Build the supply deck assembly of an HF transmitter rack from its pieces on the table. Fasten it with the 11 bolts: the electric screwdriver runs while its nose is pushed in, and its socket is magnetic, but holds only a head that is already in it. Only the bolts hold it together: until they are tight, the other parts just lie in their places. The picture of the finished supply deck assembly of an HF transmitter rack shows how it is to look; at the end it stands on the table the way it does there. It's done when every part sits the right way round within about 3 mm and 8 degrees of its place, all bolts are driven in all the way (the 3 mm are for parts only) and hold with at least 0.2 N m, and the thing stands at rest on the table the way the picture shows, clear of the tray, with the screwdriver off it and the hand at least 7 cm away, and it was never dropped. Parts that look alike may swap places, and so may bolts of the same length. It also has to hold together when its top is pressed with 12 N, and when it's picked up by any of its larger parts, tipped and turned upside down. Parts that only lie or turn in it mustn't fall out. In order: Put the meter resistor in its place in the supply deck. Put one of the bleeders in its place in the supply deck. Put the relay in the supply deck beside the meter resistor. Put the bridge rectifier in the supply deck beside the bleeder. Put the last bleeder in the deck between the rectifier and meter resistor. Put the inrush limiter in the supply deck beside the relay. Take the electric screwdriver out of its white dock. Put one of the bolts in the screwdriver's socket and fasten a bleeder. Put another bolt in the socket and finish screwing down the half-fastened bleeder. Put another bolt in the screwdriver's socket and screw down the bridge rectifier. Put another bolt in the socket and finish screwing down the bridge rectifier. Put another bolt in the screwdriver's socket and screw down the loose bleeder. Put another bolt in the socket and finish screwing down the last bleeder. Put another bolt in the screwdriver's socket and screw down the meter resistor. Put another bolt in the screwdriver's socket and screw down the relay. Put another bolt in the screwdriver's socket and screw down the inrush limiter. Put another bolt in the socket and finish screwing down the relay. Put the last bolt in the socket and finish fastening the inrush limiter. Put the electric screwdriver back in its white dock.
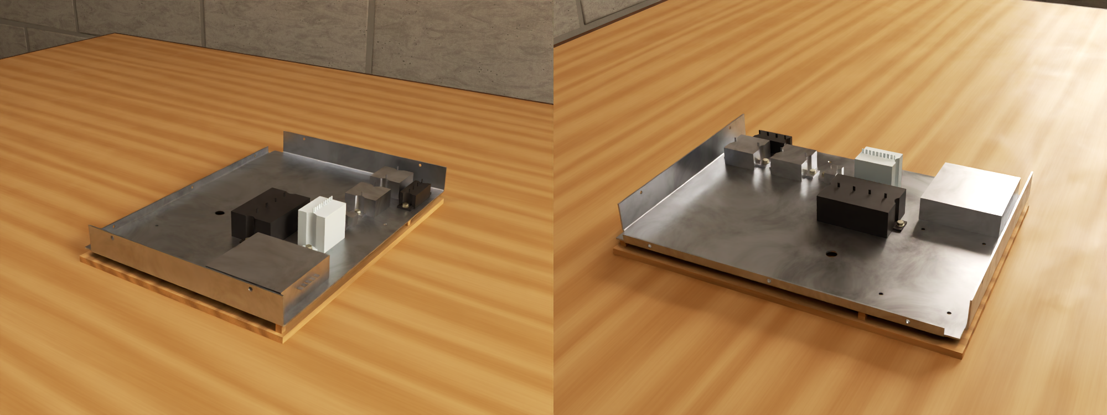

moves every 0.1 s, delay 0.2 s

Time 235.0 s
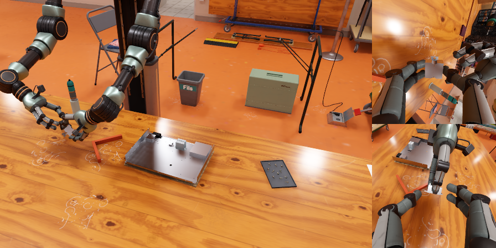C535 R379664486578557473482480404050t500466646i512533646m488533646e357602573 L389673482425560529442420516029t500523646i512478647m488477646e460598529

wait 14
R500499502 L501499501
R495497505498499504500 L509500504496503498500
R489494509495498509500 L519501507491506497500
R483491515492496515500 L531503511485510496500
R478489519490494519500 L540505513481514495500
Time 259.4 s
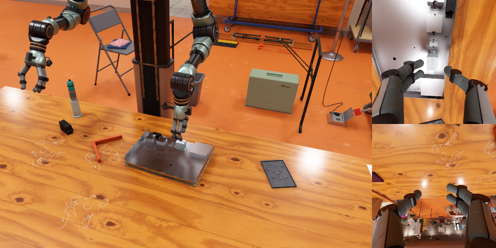C535 R343646519481582446594500467050t500466646i512533646m488533646e368600629 L496687498499600499538502592040t500529645i512472647m488472646e522604571

hold
hold
hold
hold
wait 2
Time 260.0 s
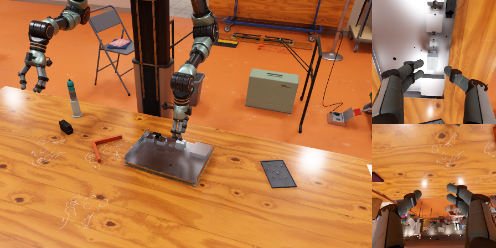C535 R343646519481582446594500467050t500466646i512533646m488533646e368600629 L496687498499600499538502592040t500529645i512472647m488472646e522604571

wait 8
R501500501500502499500t500504500i500496500m500495500 L500498500499501500500
R503504502500507496500 L499494497498505500500
R505509503501512493500t500502500i500499500m500499500 L498490494496510500500
R507514504502518489500t500508498i500495499m500495499 L497485491494515500500
R509518505502524487500t500513496i500490498m500491498 L496481488492519500500
R510520506502526486500t500512497m500491498 L495479487490522499500
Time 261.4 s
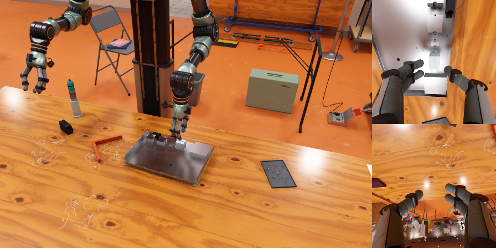C535 R344648520481584449589494455044t500469646i512530646m488530646e373602627 L495684496498600495547506588040t500529645i512472647m488472646e523604572

R510521507503528485500t500495502i500502501m500502501 L495477486489524499500
R510520506503528486500t500491503 L495477487490523498500
R510522507503529486500 L495476486489524497500
R510523507504529486500 L494476486489524497500
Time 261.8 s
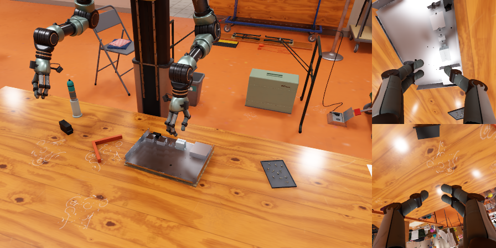C535 R348657522481590460562479425031t500476644i512524646m488524646e382605622 L493675490495598482573516566040t500529645i512472647m488472646e525603574

R509521506504529487500 L494476486489523496500
R510521506504529488500 L494476485489523495500
R510522507504529489500 L495477486489523495500
R510523507504530490500 L495477485488523495500
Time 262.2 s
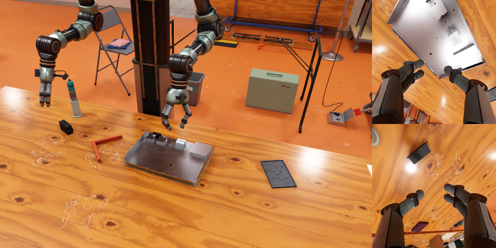C535 R353667525485595472521476405040t500471646i512528646m488528647e386606616 L490665484492595468592519534040t500529645i512472647m488472646e528602574

R511523507505530490500 L495477486488522494500
R511522506506530490500 L494477486488522493500
R510522506506529491500 L494478487488521493500
R509521506506528493500 L495480488489519493500
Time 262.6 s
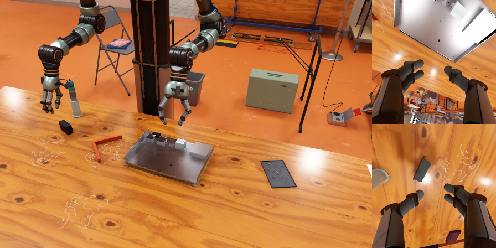C535 R357676528489598483480481404040t500471646i512528646m488528647e388607612 L488656477488590458599515503040t500529645i512472647m488472646e531600574

R508519506506525494500 L496483491491516494500
R506514504504519496500 L497487493493511496500
R504509503503513497500 L498491495495507497500
R502504502 L499495498497504498500
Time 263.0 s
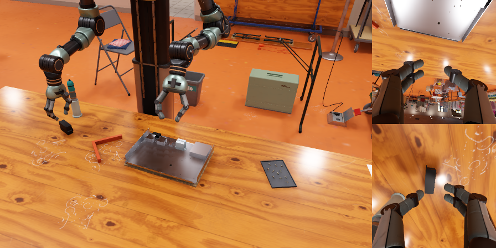C535 R361685530496600495441494419040t500471646i512528646m488528647e389608606 L485648472483584448596503473040t500529645i512472647m488472646e534599572

hold
hold
hold
hold
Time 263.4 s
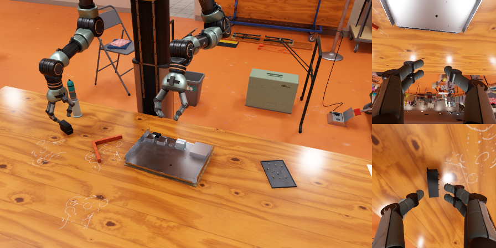C535 R362688531498600499432498426040t500471646i512528646m488528647e388608604 L485646470482582446594499467040t500529645i512472647m488472646e534599572

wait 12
R501506500
R503515499499500500500
R503519499
R502517500
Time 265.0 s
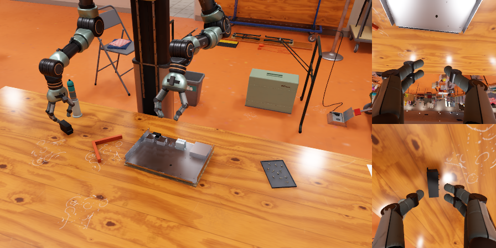C535 R362690531498600498433498426040t500471646i512528646m488528647e388608603 L485646470482582446594499467040t500529645i512472647m488472646e534599572

R500514501
R499510501
R499505501
hold
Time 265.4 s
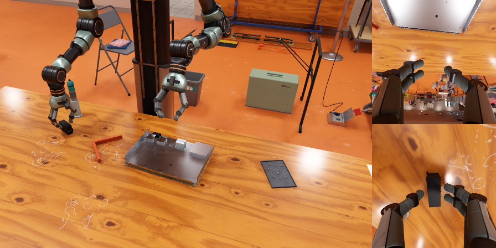C535 R363697530498600498432497426040t500471646i512528646m488528647e388609601 L485646470482582446594499467040t500529645i512472647m488472646e534599572

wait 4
R500499500
R501499500
Rt500509500i500492500m500492500
Rt500512500i500488500m500488500
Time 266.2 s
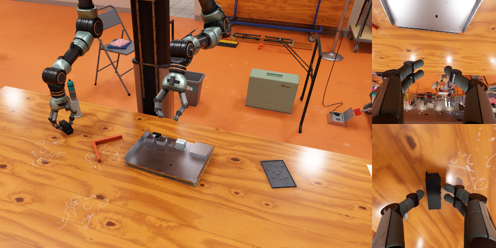C535 R363698530498600498433497426040t500471646i512528646m488528647e388609601 L485646470482582446594499467040t500529645i512472647m488472646e534599572

Rt500512500i500488500m500488500
Rt500502500i500499500m500499500
Rt500505498i500499499m500498499
Rt500511495i500494497m500494497
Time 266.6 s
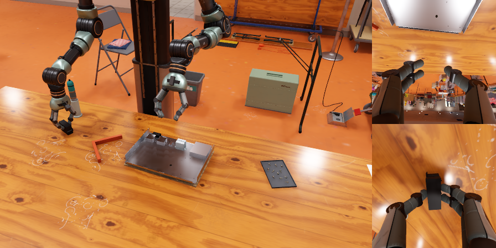C535 R363698530498600498433497426023t500480646i512519647m488519647e388609601 L485646470482582446594499467040t500529645i512472647m488472646e534599572

Rt500516493i500489496m500489496
R500499500t500514494i500489496m500489496
Rt500515494i500487496m500487496
hold
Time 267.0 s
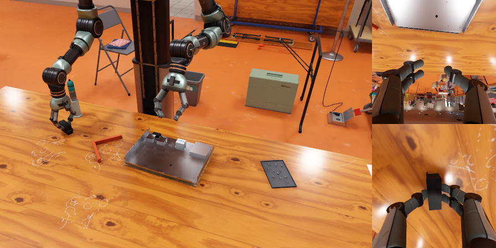C535 R363698530498600498433497426021t500482645i512520646m488520646e388609601 L485646470482582446594499467040t500529645i512472647m488472646e534599572

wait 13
Lt500501500m500499500
R500492501 L496500501502498502500t500510500i500491499m500490500
R500481501 L490501501506494505500t500518500i500482499m500482500
R501468499499497499500 L483503501511489509500t500518500i500482500m500482500
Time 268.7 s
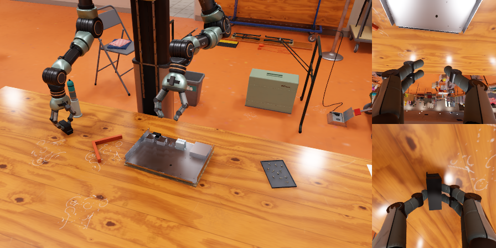C535 R363698530498600498433497426021t500482645i512519646m488519646e388609601 L485646470482582446594499467041t500530645i512472647m488472646e534600572

R503458496499494497500 L476505500515485513500m500488500
R508463489498486494500 L472506499517482515500
R514479481497476489500 L471507499518482515500
R518489475495470487500 L470507499520481515500
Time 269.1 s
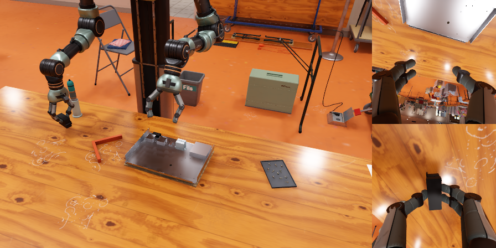C535 R364686529500600496436497423021t500482645i512519646m488519646e389608604 L478648470478587455597515482076t500547645i512454647m488454646e526603568

R519493473494469486500 L469508499521481516500
R520494474491469486500 L469507500521482516500
R521493474489469487500 L470508501522482515500
R520493475487470488500 L471507500522483514500
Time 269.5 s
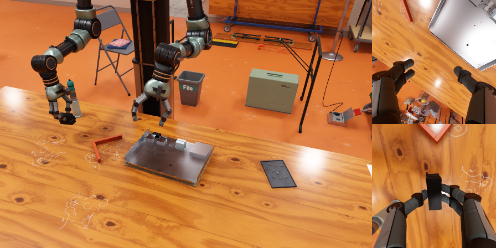C535 R372679517522597493476499403021t500482645i512519646m488519646e385609594 L463652470467591476590539521080t500549645i512453647m488452646e511608557

R520493474485471487500 L470508500522483514500
R521493473483472487500 L469508500523484514500
R522493472481473488500 L468508500524485514500
R522493472479475489500 L469508499524486514500
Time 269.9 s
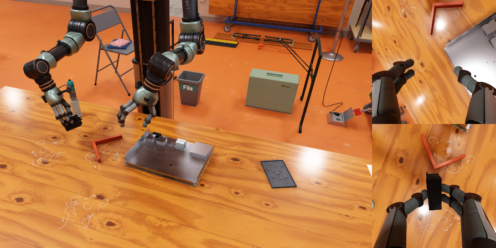C535 R381677506544589489517480404021t500482645i512519646m488519646e381607584 L450655470452587495571542556080t500549645i512453647m488452646e504608547

R522493472477476490500 L469508500524486513500
R522494473476477491500 L470508500525487512500
R523493472474478491500t500514495 L469509500527488512500
R522494472473481492500 L469510500525490511500
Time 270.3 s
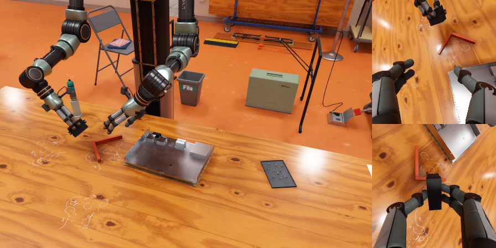C535 R390674495560578483541452423021t500482645i512519646m488519646e380606577 L438659470437577511552531580080t500549645i512453647m488452646e500607540

R521494472473483493500 L468512502523491510500
R518495478477487495500 L473512504515494506500
R514495484482490497500t500515494 L479510506507498502500
R509496492488494498500 L487507507
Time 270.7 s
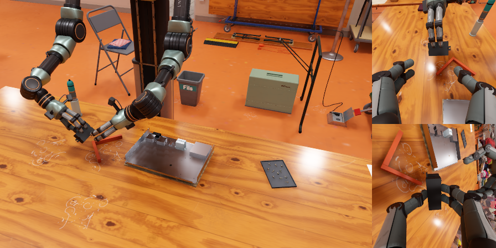C535 R401672481576560475551421465021t500481645i512519646m488519646e378600562 L422664470422557527534502594080t500549645i512453647m488452646e490601526

hold
hold
L500498501
R500499501
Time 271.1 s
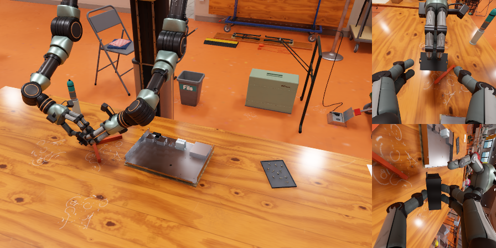C535 R404671477579555473551416481021t500481645i512519646m488519646e377599559 L417666472421555528533499594080t500549645i512453647m488452646e487600525

hold
hold
hold
hold
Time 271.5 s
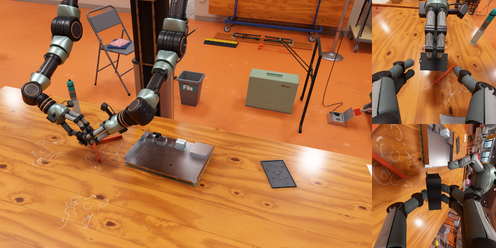C535 R404671477579555473551416481021t500481645i512519646m488519646e377598559 L417666472422555528533500594080t500549645i512453647m488452646e487600525

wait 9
Rm500488495
hold
hold
Rm500488496
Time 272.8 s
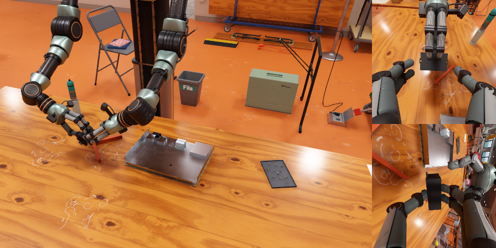C535 R404671477579555473551416481021t500481645i512519646m488519646e377598559 L417666472422555528533500594080t500549645i512453647m488452646e487600525

hold
L500500501
L495503503500499501500
L488508504500499502500
L485510505500500502500
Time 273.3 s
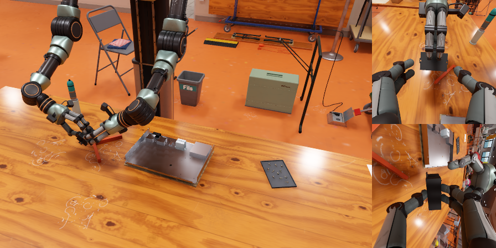C535 R404671477579555473551416481021t500481645i512519646m488519646e377598559 L417667472422555528533500594080t500549645i512453647m488452646e487600524

L486509506
L489506506
L492504505500500500500
hold
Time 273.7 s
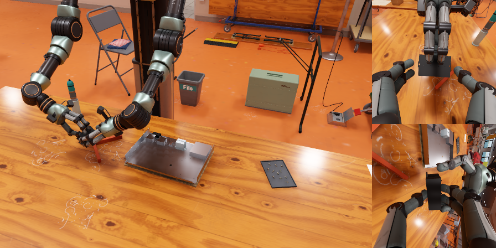C535 R404671477579555473551416481021t500481645i512519646m488519646e377598559 L411671474420553528533500594080t500549645i512453647m488452646e483598522

hold
L501499501
hold
hold
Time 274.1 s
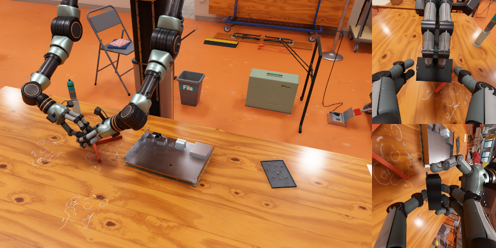C535 R404671477579555473551416481021t500481645i512519646m488519646e377599559 L409672475420553528533500594080t500549645i512453647m488452646e482597521

Lt500497500i500501500m500502500
Lt500489500i500510500m500510500
Lt500487500i500512500m500512500
Li500512500m500512500
Lt500499500i500501500m500501500
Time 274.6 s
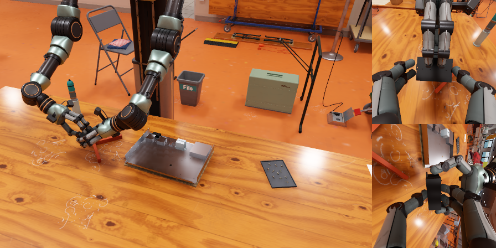C535 R404671477579555473551416481021t500481645i512519646m488519646e377598559 L409672475420553528533500594068t500543645i512457647m488457646e482597521

Lt500493499i500504499m500505500
Lt500486498i500509499m500509499
Lt500483497i500511498m500512498
Lt500482497i500514498m500515498
hold
Li500514498
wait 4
Rt500508497i500494498m500494498
Rt500499500i500499500m500499500
Rt500499500i500502500m500501500
Rt500498500i500503500m500503500
Rt500497500i500504500m500504500
Rt500492500i500508500m500508500
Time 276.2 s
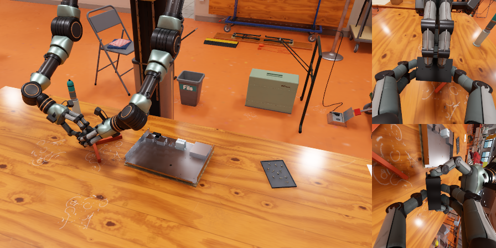C535 R404671477579555473551416481024t500479645i512520647m488520646e377599559 L409672475420553528533500594060t500538645i512462647m488462647e482597521

Rt500490500i500509500m500509500
hold
Ri500504500m500504500
Rm500502500
